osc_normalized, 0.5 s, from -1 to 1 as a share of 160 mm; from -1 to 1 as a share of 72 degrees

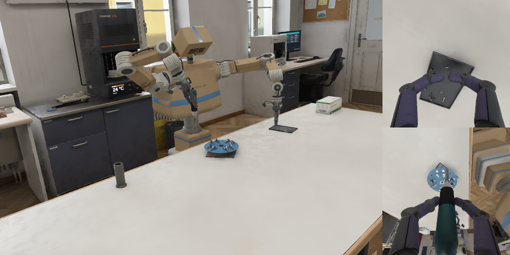R 373 -266 277, 10 40 -91, -97 26 0, 24, tips 0 -19 145, 0 21 146. L 410 352 26, 4 -6 -100, -54 84 -8, 6, tips 0 12 130, 0 -11 131. Base. Camera 1543 -1202 643, -75 58 -31, 63 77 -7

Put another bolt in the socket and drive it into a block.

[0.000, 0.000, 0.000, 0.000, 0.000, 0.000, 0.86, 0.000, 0.000, 0.000, 0.000, 0.000, 0.000, -0.002, 0.008, -0.110, 0.001, 0.003, -0.019, 0.90, 0.000, 0.000, 0.000, 0.000, 0.000, 0.000, 0.000, 0.000, 0.000]
